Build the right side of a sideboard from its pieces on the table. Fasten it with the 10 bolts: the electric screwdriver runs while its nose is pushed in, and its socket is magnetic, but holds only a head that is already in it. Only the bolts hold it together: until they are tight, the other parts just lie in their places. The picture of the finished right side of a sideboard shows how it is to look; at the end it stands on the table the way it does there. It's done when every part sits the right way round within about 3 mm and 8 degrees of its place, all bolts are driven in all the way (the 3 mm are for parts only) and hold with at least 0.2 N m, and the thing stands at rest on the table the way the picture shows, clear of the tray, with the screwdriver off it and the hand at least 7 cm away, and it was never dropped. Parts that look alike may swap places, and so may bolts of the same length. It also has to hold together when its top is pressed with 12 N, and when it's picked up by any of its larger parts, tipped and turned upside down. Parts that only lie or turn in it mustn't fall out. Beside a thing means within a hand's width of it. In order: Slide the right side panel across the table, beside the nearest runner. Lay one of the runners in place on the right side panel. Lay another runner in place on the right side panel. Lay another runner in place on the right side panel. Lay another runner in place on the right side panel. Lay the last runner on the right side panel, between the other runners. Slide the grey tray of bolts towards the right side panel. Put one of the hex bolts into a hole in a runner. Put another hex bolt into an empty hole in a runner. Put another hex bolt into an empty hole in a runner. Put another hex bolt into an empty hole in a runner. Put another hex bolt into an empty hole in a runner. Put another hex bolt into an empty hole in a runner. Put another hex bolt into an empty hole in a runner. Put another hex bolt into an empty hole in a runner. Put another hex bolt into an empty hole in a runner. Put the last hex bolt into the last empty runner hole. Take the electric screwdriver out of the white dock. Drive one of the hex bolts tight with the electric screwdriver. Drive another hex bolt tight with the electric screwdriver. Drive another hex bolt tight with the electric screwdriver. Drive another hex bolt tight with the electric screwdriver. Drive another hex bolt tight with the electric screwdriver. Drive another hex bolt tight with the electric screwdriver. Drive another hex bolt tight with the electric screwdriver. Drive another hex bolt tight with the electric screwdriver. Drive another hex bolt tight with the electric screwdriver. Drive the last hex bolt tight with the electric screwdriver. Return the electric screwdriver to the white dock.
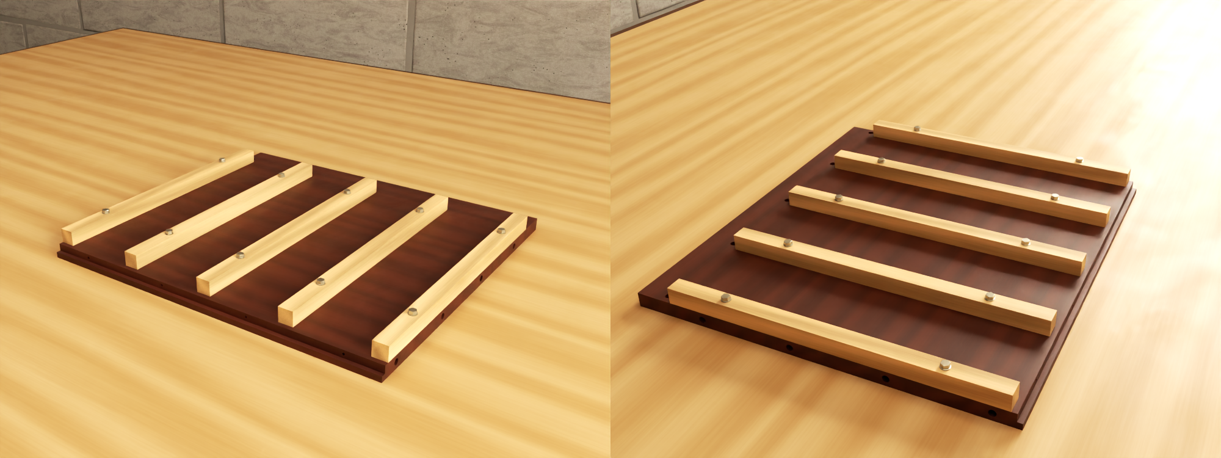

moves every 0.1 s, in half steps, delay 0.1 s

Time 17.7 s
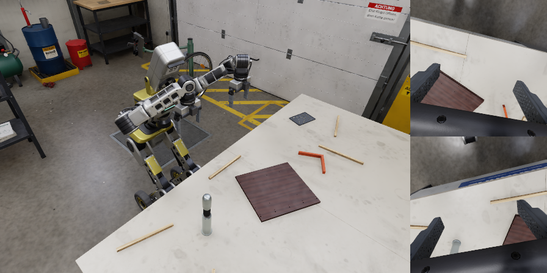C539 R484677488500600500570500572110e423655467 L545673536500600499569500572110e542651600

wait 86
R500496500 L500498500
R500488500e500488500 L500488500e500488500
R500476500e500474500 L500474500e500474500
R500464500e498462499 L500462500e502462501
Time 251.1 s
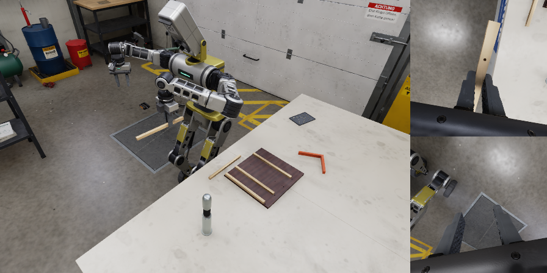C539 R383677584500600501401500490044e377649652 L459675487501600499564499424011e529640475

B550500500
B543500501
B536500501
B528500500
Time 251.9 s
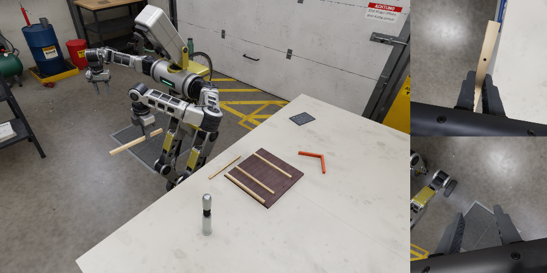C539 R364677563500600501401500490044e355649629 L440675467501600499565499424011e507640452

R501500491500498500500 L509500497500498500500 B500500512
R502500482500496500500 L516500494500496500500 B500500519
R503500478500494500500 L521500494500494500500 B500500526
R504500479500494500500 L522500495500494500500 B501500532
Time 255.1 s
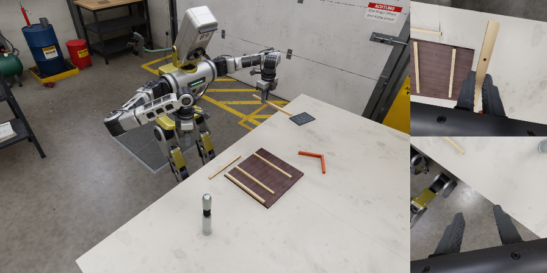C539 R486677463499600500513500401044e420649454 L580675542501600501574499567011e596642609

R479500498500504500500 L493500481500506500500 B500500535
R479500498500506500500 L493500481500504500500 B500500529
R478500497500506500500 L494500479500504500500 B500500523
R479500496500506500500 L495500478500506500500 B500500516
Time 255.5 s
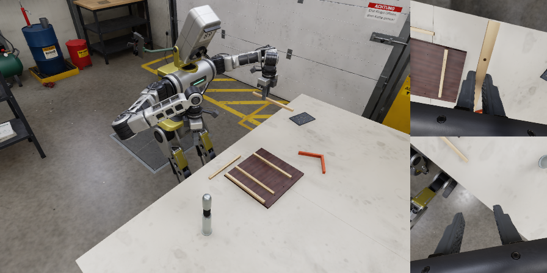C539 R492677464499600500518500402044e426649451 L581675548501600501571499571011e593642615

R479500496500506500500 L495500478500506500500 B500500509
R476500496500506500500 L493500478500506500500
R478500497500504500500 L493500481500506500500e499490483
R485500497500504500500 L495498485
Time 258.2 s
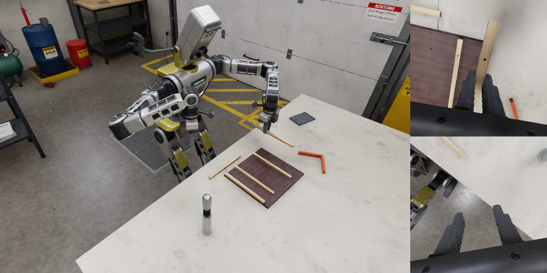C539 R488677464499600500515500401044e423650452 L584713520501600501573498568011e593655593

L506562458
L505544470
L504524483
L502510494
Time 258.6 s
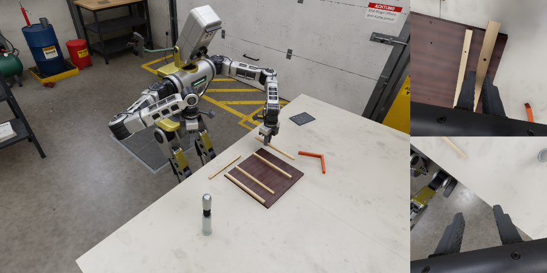C539 R488677464499600500515500401044e423650452 L585725512502600500573498568011e590662584

hold
hold
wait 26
L506508502
L517522507499500502500
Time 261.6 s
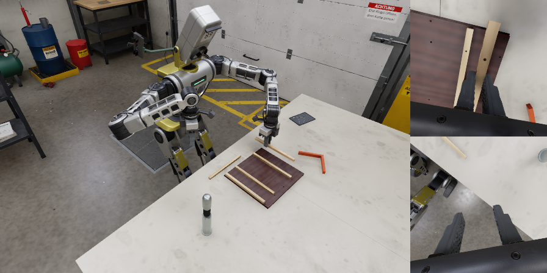C539 R488677464499600500515500401044e423650452 L585726512502600500574498568011e590663584

L532540514501500503500
L547556516
L548560515
L536554511
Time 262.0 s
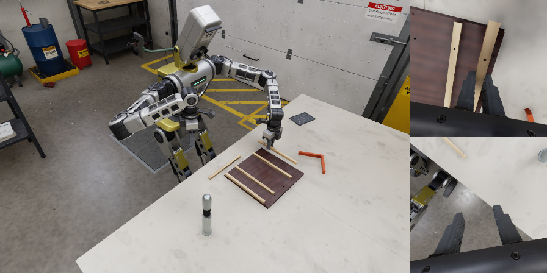C539 R488677464499600500515500401044e423650452 L591734514501600500574499568011e590666585

L522544507
L509538504500500500500
L503526502
L500512500
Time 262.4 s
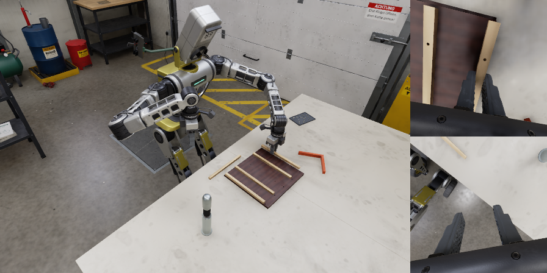C539 R488677464499600500515500401044e423650452 L597745516501600500573499568011e589672586

hold
hold
hold
hold
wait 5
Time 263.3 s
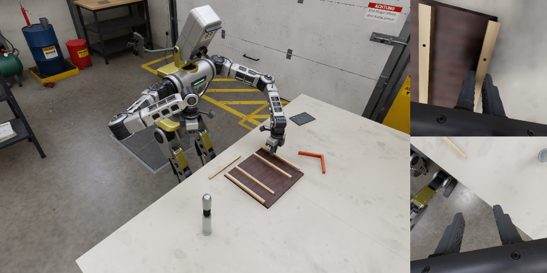C539 R488677464499600500515500401044e423650452 L597745516501600500574499568011e589672585

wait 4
L500502500
L498504499
L498508499
L500510500
L500510500
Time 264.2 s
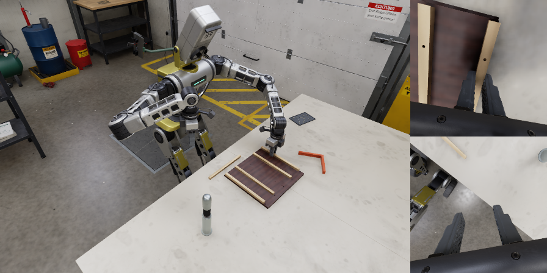C539 R488677464499600500515500401044e423650452 L597747516501600500574499568011e588672585

L499510502
hold
L499510502
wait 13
L499506502
L499502502500500500519
hold
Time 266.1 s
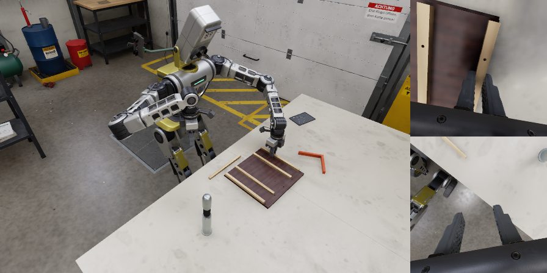C539 R488677464499600500515500401044e423650452 L597747516501600500573499568011e588673585

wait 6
L499502502
hold
hold
hold
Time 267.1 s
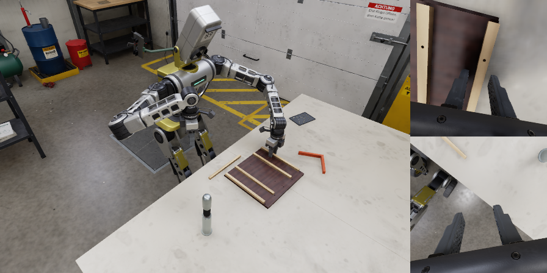C539 R488677464499600500515500401044e423650452 L597747516500600500573500568030e588672585

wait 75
L500500500
R509504504498498499500 L500488500
R521512512497494498500 L500470500
R539520521494492494500 L500444500e511466509
R553528528491488492500 L498428506500498500514
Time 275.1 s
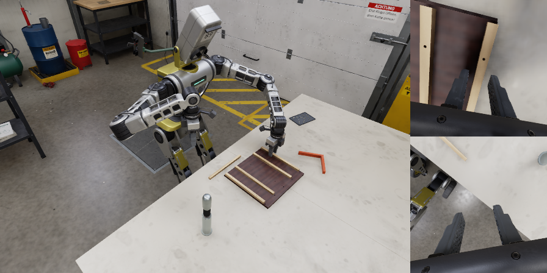C539 R491679465501600498518498402044e426650451 L597743516501600500573500568030e590669586

R562534536489486491500 L495422526500480500500
R566538541488486490500 L490424544499462502500
R567540544488484490500 L487428559500452500500
R567540544487484491500 L486432565502446501500
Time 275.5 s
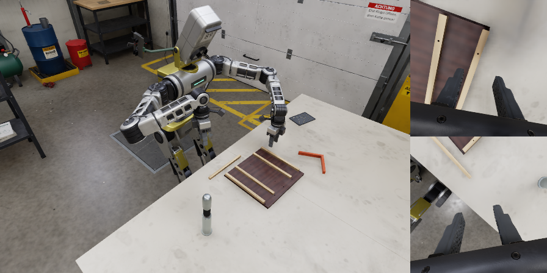C539 R505687473509599490528488405044e440652448 L595726523501600499559500581044e593661597

R563540546485484490500 L485436567501444503500
R558540550485484490500e574508501 L488438566501444503500
R553540554485482490500 L489436564502444501500
R551542557485482490500 L489436564502446501500
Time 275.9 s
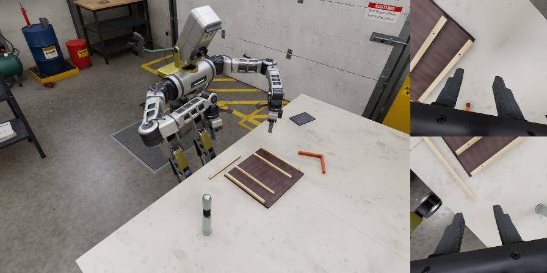C539 R517694483516597482537477410044e453654448 L592713536501600499526501596044e594656608

R549544561484482492500 L488436566502446501500
R545542563484484492500 L488436566502444501500
R538542566484484492500 L488438566502444501500
R535542566482482491500e589504540 L486438565502444501500
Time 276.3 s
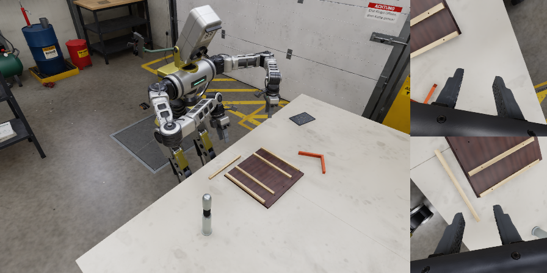C539 R527704496525593473546464419044e472658452 L589699550501600500485500599044e592651622

R530540568481484492500e591490548 L486436565500444500500e481478557
R524538569480484494500e591486558 L484436564499446502500
R518536567483484493500e585484563 L485438559501448503500
R514534559486488496500e573484563 L486444553502454501500e483492537
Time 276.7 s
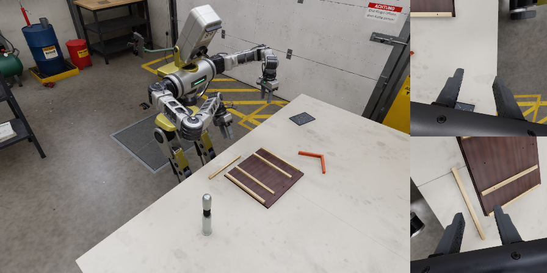C539 R534713511534587464553451431044e492658463 L586685564501600499446501584044e588646635

R512522544489492498500e556480554 L491456542502464501500
R506514530492494497500 L493470529502476501500
R502510516496496499500 L497488515502488501500
hold
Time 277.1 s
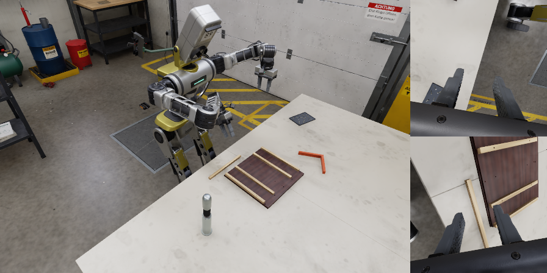C539 R536718521539582459556443440044e504655475 L583676574501600500425500566044e585645641

R500500500
hold
L500500500
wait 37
R500500500500500500490
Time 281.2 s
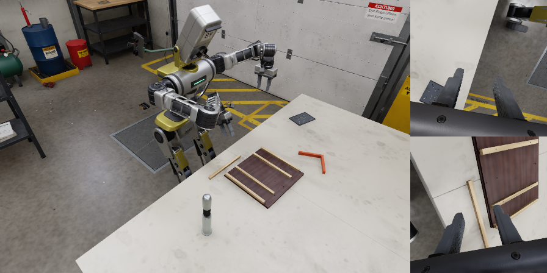C539 R536719522540582459557443441044e505655476 L583675574500600501424500565044e585645642

R501510491507500504500
R502522482514500512500
R503540466522500522500
R504554454531500530500
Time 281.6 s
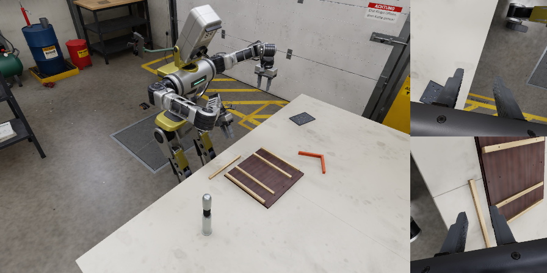C539 R536722519534587464560451437034e499657470 L583675574500600501424500565044e585645642

R505560446537500534500
R506562444542500535500
R504560454537500531500
R502554468527500525500
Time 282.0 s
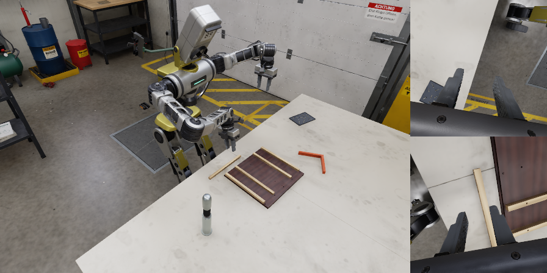C539 R537734509512598487568482429034e488661461 L583675574500600501424500565044e585645642

R502548479516498515500
R503544485
R501540491500500500500
R501534498
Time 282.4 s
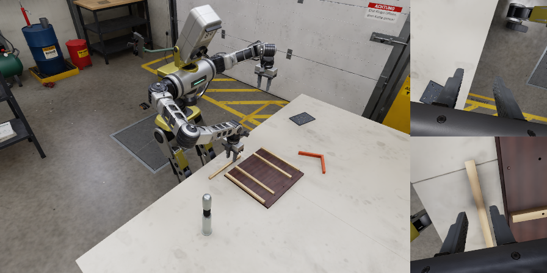C539 R538745504499600501569501428034e485668460 L583675574500600501424500565044e585645642

R500522500
R500508500500500500466
R500500500
hold
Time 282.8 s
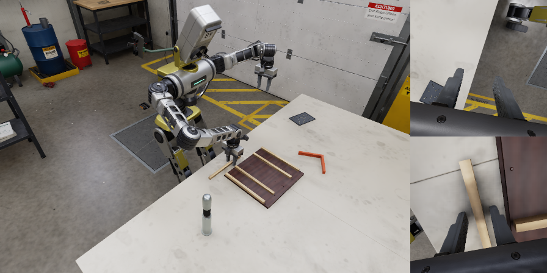C539 R538750503500600500569500428031e485670461 L583675574500600501424500565044e585645642

hold
hold
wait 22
R500492500 L500498493497496501496
R500476500 L501498477495486504500
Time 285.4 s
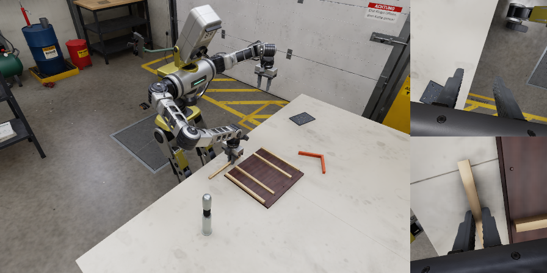C539 R538750503500600501569501428011e485670461 L583675574500600500424500565044e585645641

R501452498 L500496457491472511500
R505428496 L501496436486458517500
R509420497502492497500 L501496419485448523500
R511428498508472491500e482458483 L502496410485442526500e514492457
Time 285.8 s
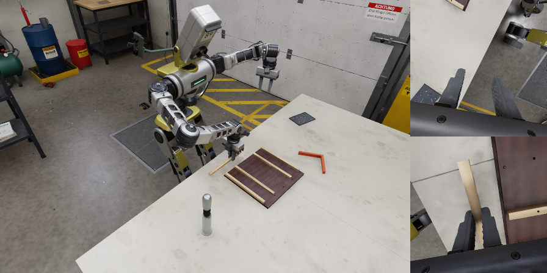C539 R539740503500600500569500428011e485665459 L584674565494600493413498548040e587645637

R513438499514454486500 L503494408486440529500
R515444503516444479500 L503490408487440530500
R517448504515440474500 L500492409490442534500
R519450503514440471500 L499494411492444538500
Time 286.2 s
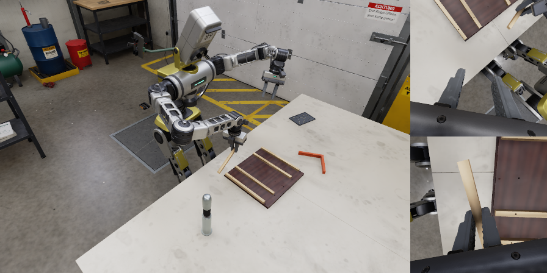C539 R541725503509599511588497452011e479659455 L585673545480595477402481507040e590643626

R522448503512440467500 L500492409495446540500
R523448501509440465500 L501492407496446543500
R522448500507442464500 L500494409497448544500
R520448499504444462500 L497494414501450546500
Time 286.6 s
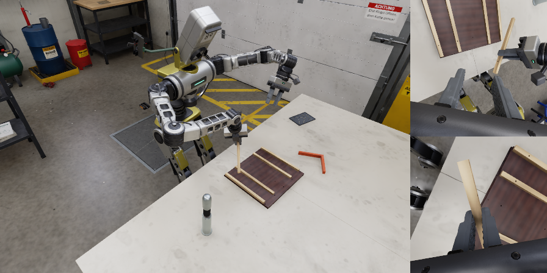C539 R546714504524593527597477494011e471658452 L585671525465585461417453470040e593644615

R519448500501444458500 L492500421501456542500
R519446503500446457500e476504493 L488510432502468533500
R521448502498450456500 L484520441500482522500e500508464
R519450500497454457500 L480532446499492509500
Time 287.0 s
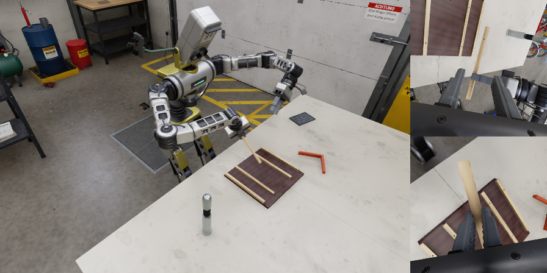C539 R550702504536583542580449532011e465660450 L583672508455574449449432447040e593647605

R514458500497460462500 L478534457
R509470501495472471500 L479534470
R506482502498484482500 L485522483500500500500
L493510493
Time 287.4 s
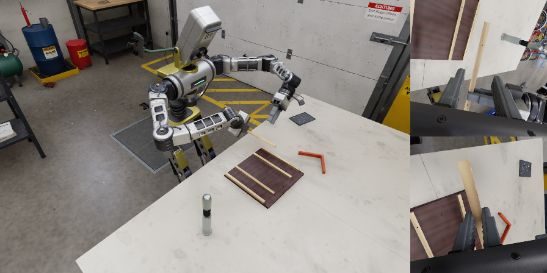C539 R554693504545572553549431553011e462662450 L578680498454572447453430445040e593650597

hold
R500500500500500500500 L502500501
hold
hold
hold
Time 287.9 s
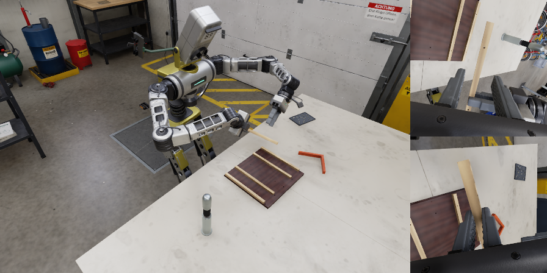C539 R554692504545571553547430554011e462662450 L578680497454572447453430446040e593650597

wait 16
L498504496500500500490
L491514489
L482526481499500502500
L475534472
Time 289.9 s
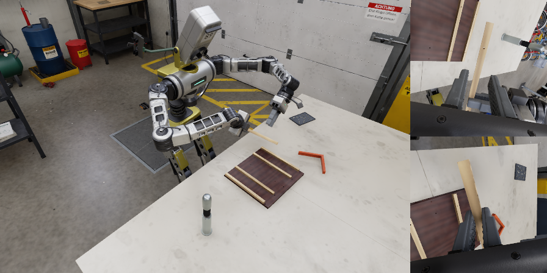C539 R554692504545571553547430554011e462662450 L577681496454572447453430446030e593650596

L474536471
L478532476
L482526481
L485520483
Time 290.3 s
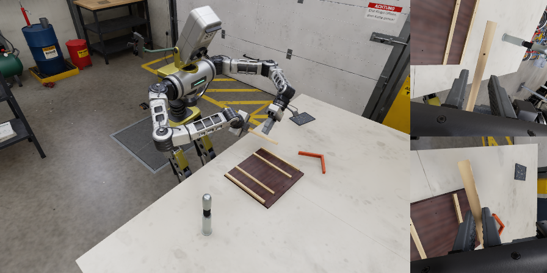C539 R554692504545571553547430554011e462662450 L572689490454571447454430446030e592653591

L489516488
L496508495
hold
L500498500500500500470
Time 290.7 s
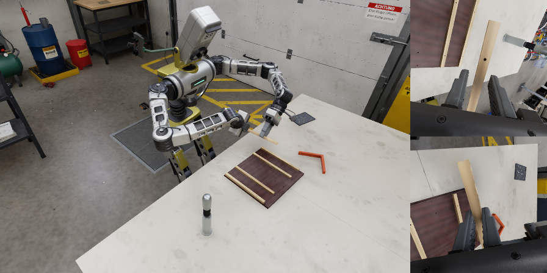C539 R554692504545571553547430554011e462662450 L570692488454571447454430446030e592655589

hold
hold
hold
L500500500
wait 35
R500500500500500500525
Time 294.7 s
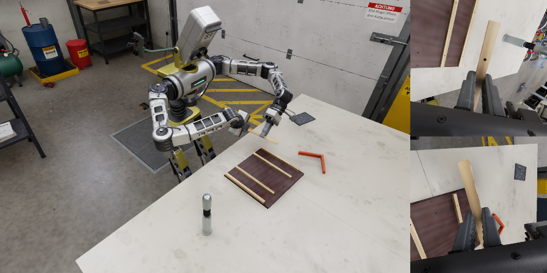C539 R554692504546571553546430554011e462662450 L570692488454571447454430446011e592655589

hold
hold
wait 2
R498498496 L504494505
R494494494 L513482513
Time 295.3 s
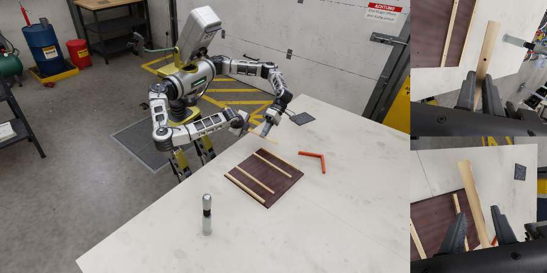C539 R554692504546571553546430554036e462662450 L570692488454571447454430446011e592655589

R492486490 L521474523498504496500
R489482488 L523472530495510489500
R483478479 L520482528492524480500
R480470475 L509500515488538468500
